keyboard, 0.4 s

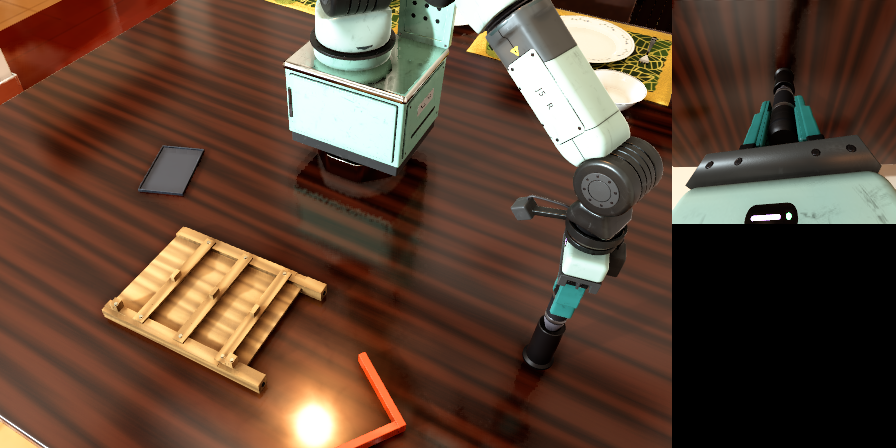R 320 658 505, 0 100 0, 34 0 94, 31. Camera 813, 0 71 70, 100 0 0

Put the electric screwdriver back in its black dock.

> d1 f3 x31
